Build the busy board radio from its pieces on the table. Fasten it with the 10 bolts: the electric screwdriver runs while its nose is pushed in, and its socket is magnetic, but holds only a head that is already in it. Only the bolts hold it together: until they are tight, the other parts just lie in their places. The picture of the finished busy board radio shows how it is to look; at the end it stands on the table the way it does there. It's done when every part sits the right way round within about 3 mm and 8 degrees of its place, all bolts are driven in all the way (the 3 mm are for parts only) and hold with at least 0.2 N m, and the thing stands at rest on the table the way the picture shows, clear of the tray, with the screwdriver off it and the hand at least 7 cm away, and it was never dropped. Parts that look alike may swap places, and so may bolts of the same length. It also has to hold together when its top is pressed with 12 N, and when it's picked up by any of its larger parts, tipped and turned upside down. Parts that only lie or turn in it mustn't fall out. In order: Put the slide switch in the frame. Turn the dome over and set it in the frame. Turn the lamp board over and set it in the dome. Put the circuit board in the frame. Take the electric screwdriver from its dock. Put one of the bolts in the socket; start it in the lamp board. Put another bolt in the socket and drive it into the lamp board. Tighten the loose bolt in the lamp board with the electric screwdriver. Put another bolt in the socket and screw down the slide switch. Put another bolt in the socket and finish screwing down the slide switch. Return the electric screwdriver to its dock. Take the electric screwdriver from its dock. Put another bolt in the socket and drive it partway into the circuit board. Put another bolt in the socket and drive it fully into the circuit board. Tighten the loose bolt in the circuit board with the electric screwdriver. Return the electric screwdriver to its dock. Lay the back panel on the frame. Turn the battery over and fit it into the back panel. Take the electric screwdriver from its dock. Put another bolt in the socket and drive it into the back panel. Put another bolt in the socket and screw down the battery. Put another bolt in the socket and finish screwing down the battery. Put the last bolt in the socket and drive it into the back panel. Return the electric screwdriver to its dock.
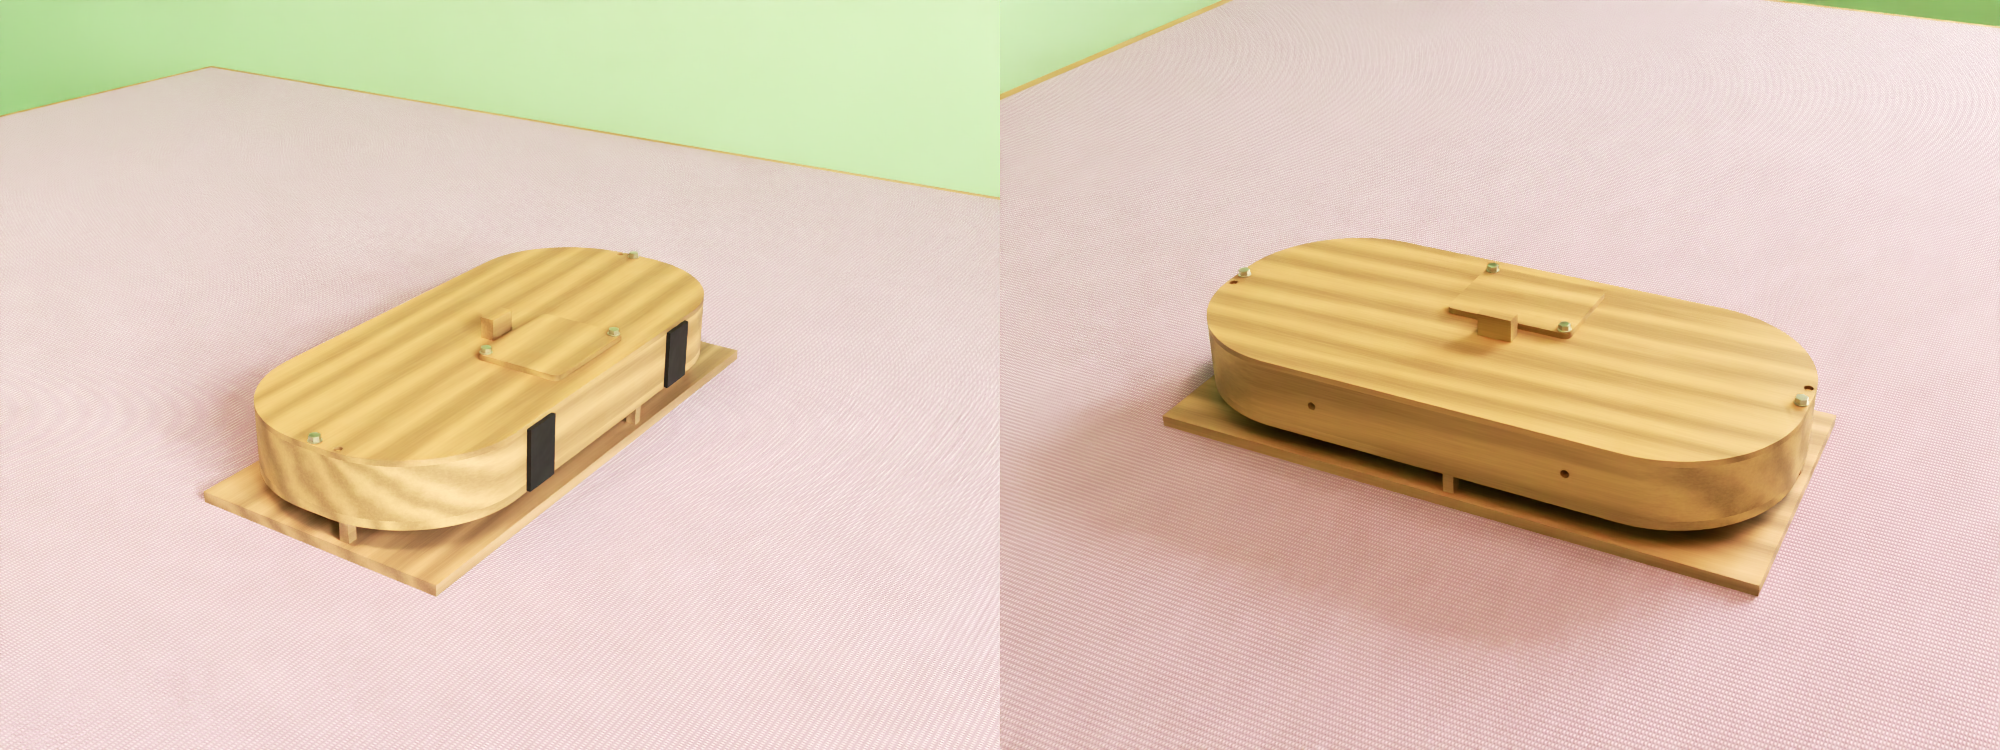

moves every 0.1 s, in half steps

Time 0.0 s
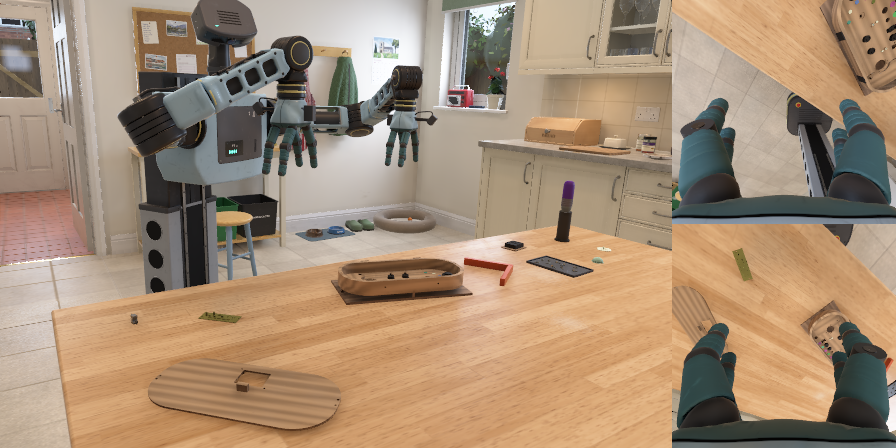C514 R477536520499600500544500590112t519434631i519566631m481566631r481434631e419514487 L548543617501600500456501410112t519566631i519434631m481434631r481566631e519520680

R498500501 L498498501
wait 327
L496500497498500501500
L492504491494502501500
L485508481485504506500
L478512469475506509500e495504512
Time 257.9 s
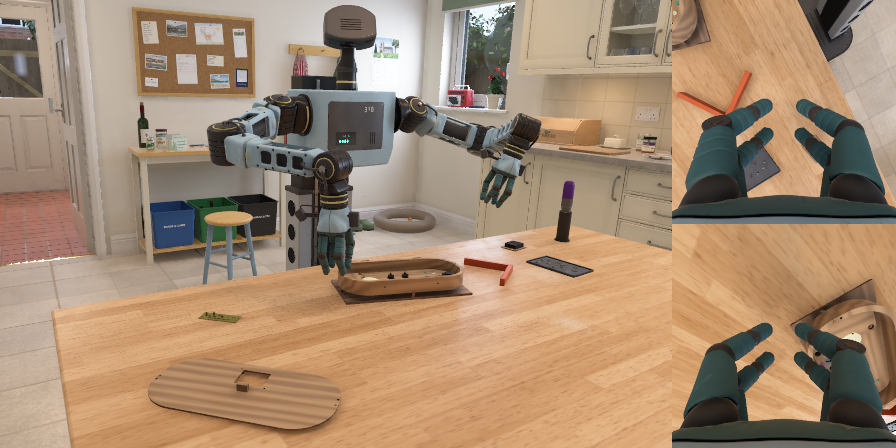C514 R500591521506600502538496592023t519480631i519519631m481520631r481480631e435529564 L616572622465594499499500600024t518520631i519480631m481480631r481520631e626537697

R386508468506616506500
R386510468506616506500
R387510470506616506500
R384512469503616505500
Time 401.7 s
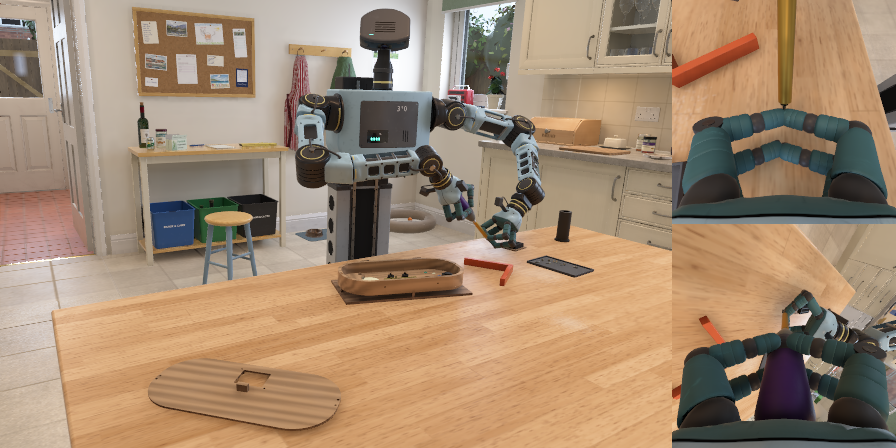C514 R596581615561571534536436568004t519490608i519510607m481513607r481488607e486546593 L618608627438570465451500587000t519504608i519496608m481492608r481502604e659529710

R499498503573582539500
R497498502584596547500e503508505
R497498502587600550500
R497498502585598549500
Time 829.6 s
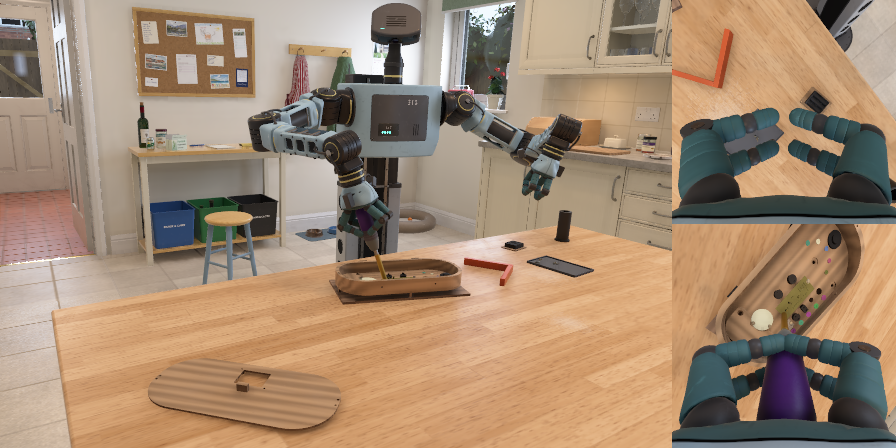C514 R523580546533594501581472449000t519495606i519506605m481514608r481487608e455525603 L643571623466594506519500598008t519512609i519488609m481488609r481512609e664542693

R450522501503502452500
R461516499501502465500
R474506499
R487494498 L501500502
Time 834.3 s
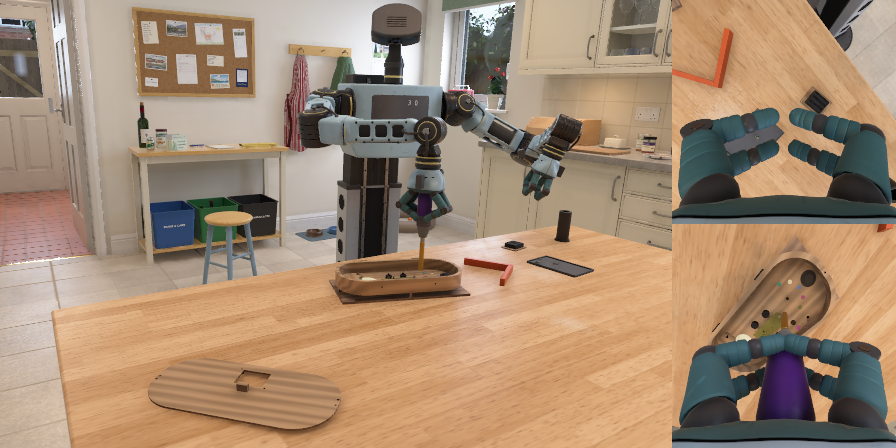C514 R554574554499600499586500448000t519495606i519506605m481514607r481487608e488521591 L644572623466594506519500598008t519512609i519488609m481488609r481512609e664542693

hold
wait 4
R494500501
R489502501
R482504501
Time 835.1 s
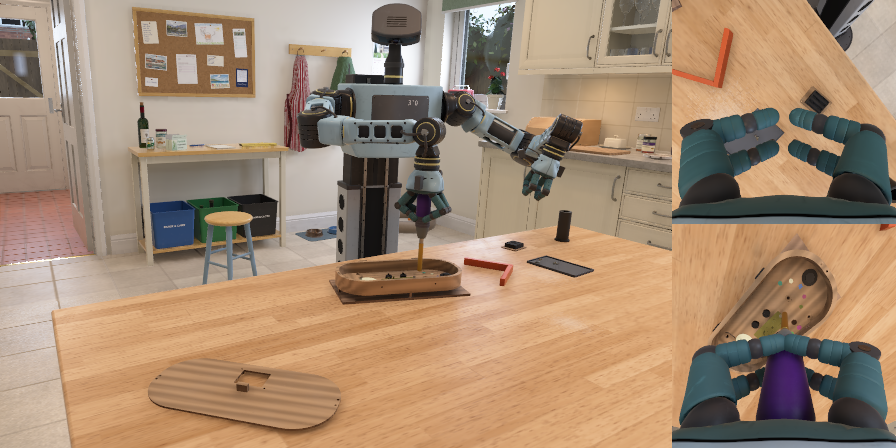C514 R553574553499600499586500448000t519495606i519506605m481514607r481487608e488521591 L644572623466594506519500598008t519512609i519488609m481488609r481512609e664542693

R478506498
R480508497
R487508498
R494508501
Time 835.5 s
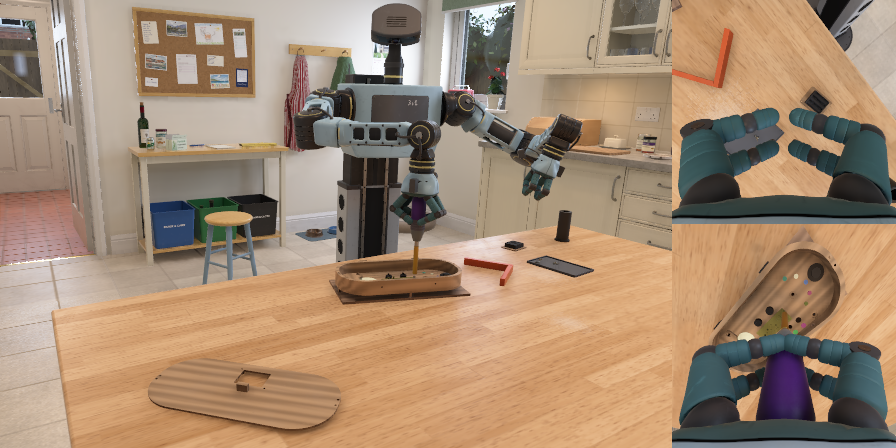C514 R551576553499600499586500448000t519495606i519506605m481514607r481487608e485522592 L644572623466594506519500598008t519512609i519488609m481488609r481512609e664542693

R497506502
hold
R498502501
hold
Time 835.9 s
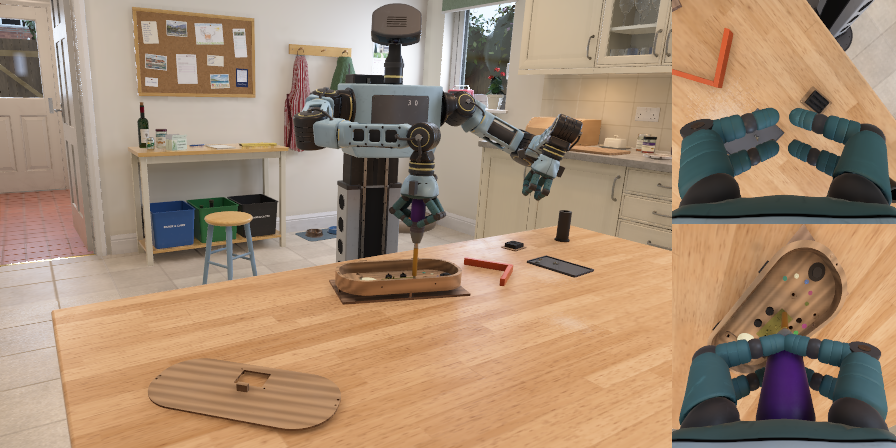C514 R551577553499600499586500448000t519495606i519506605m481514607r481487608e485522592 L644572623466594506519500598008t519512609i519488609m481488609r481512609e664542693

R501500502
hold
R500496504
R496496505
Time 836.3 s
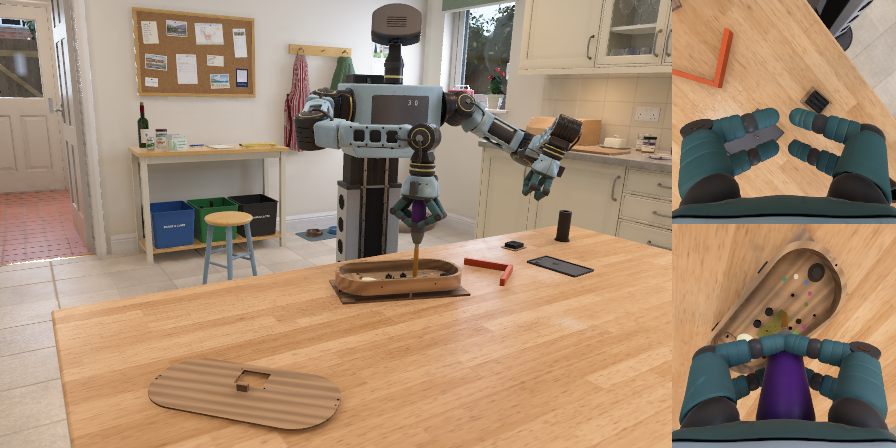C514 R551577553499600499586500448000t519495606i519506605m481514607r481487608e486522592 L644572623466594506519500598008t519512609i519488609m481488609r481512609e664542693

R493496504
hold
R496496500
R497498499
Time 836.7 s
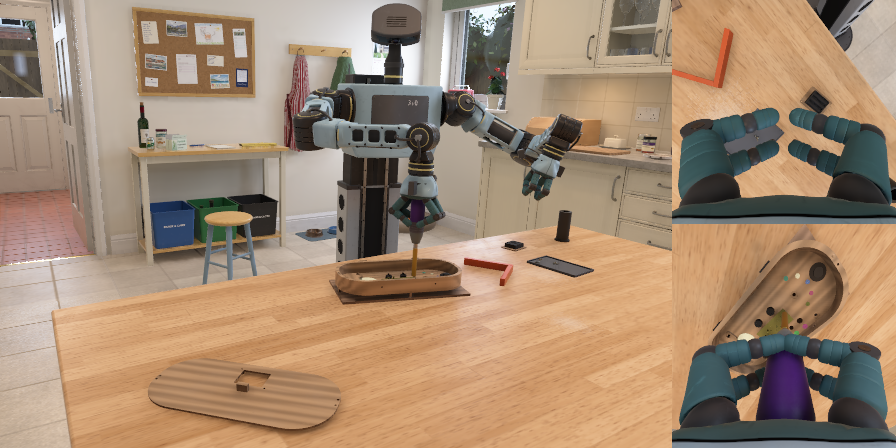C514 R550577553499600499586500448000t519495606i519506605m481514607r481487608e485522592 L644572623466594506519500598008t519512609i519488609m481488609r481512609e664542693

R498498497
R499498498
R503498501
R502498503
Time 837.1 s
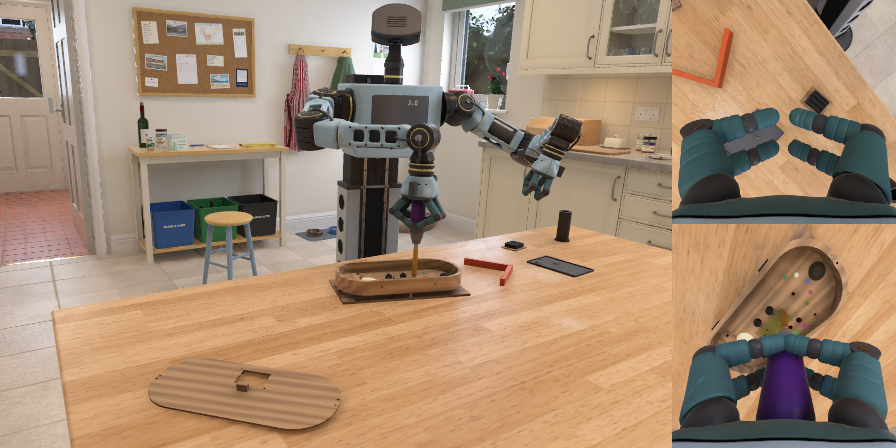C514 R551578552499600499586500448000t519495606i519506605m481514607r481487608e486522592 L644572623466594506519500598008t519512609i519488609m481488609r481512609e664542693

R500498504
R497498506
R496498505
R495500503
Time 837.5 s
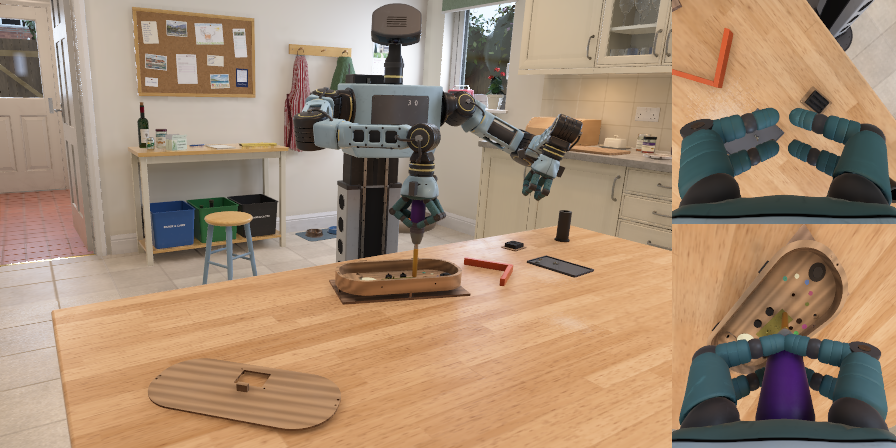C514 R551578553499600499586500448000t519495606i519506605m481514607r481487608e485523592 L644572623466594506519500598008t519512609i519488609m481488609r481512609e664542693

hold
R497502502
hold
hold
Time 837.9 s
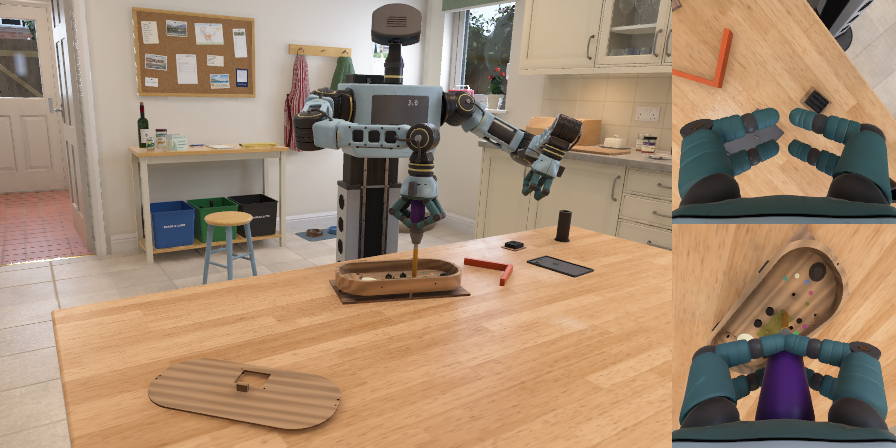C514 R550578553499600498586500448000t519495606i519506605m481514607r481487608e485523592 L644572623466594506519500598008t519512609i519488609m481488609r481512609e664542693

hold
R499502503
hold
hold
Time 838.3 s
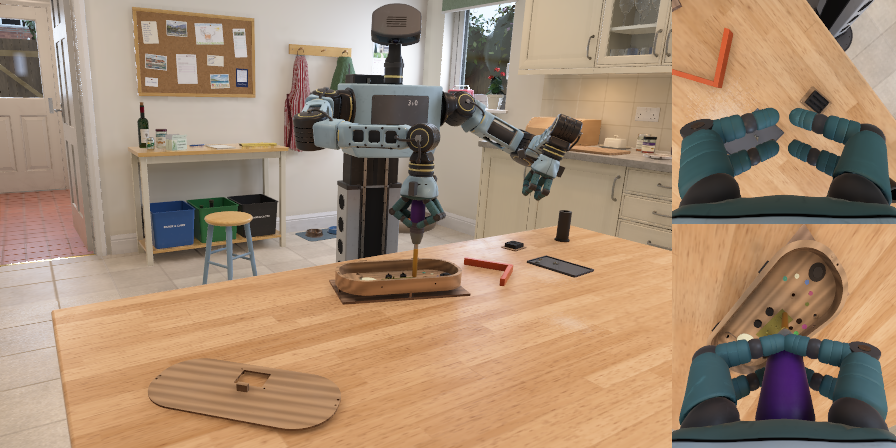C514 R551578553499600498586500448000t519495606i519506605m481514607r481487608e485523592 L644572623466594506519500598008t519512609i519488609m481488609r481512609e664542693

hold
R497502502
R497504502
hold
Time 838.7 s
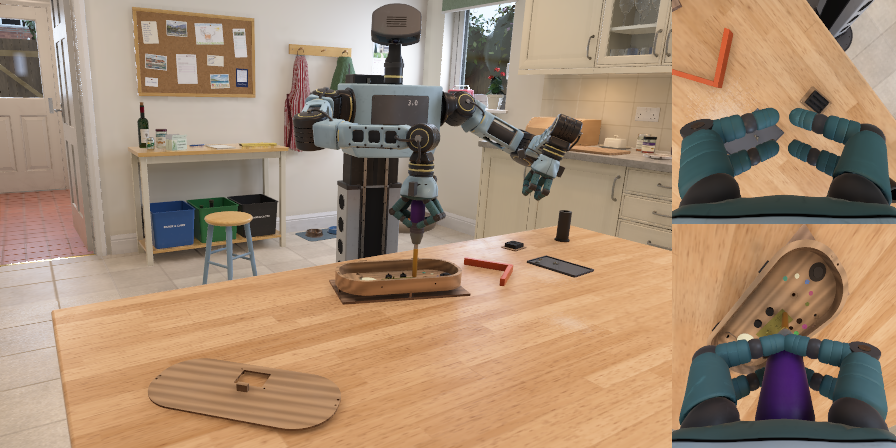C514 R550578553499600498586500448000t519495606i519506605m481514607r481487608e485523592 L644572623466594506519500598008t519512609i519488609m481488609r481512609e664542693

hold
R498506501
hold
hold
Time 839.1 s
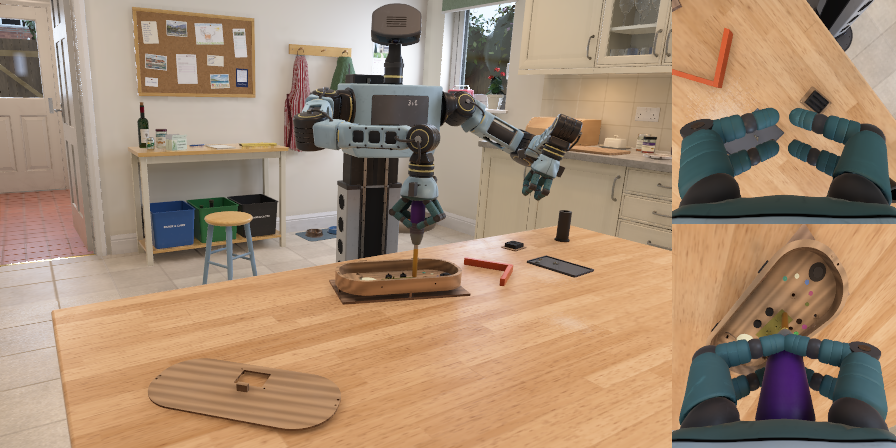C514 R551578553499600498586500448000t519495606i519506605m481514607r481487608e485523592 L644572623466594506519500598008t519512609i519488609m481488609r481512609e664542693

hold
hold
R497504502
hold
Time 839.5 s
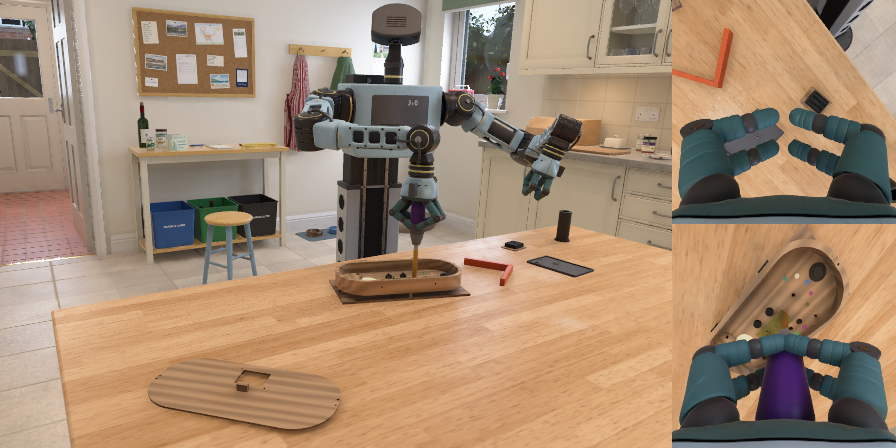C514 R550579553499600498586500448000t519495606i519506605m481514607r481487608e485523592 L644572623466594506519501598008t519512609i519488609m481488609r481512609e664542693

R497506502
hold
hold
hold
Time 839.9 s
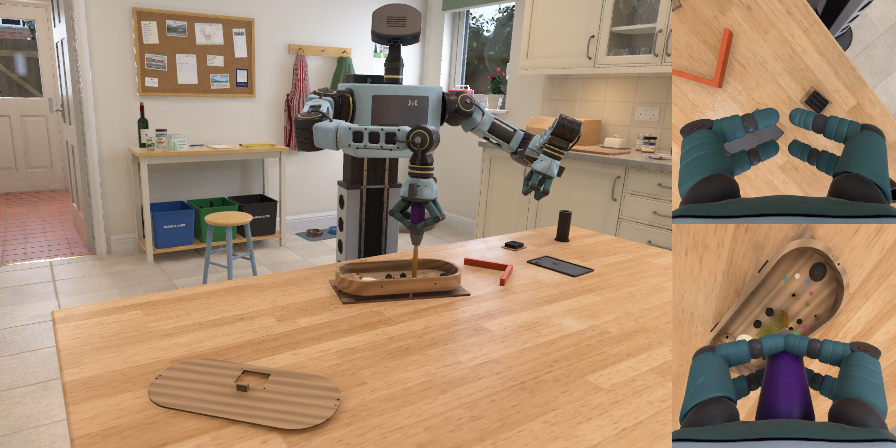C514 R550579553499600498586500448000t519495606i519506605m481514607r481487608e485523592 L644572623466594506519500598008t519512609i519488609m481488609r481512609e664542693

hold
R497506502
hold
hold
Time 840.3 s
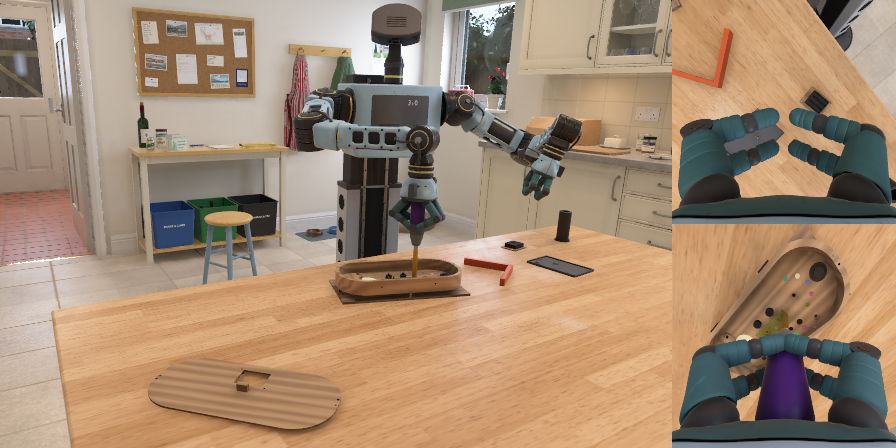C514 R550579553499600498586500448000t519495606i519506605m481514607r481487608e485523592 L644572623466594506519501598008t519512609i519488609m481488609r481512609e664542693

hold
hold
hold
R499506503
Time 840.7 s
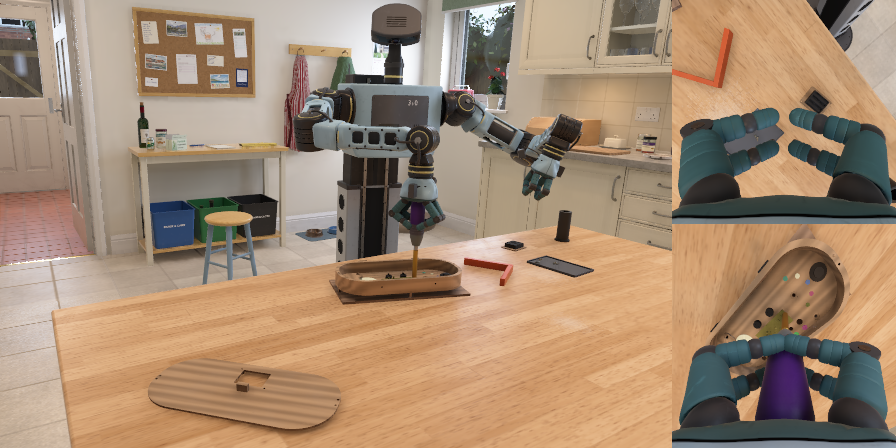C514 R550579553499600498586500448000t519495606i519506605m481514607r481487608e485523592 L644572623466594506519501598008t519512609i519488609m481488609r481512609e664542693

hold
hold
R497504502
hold
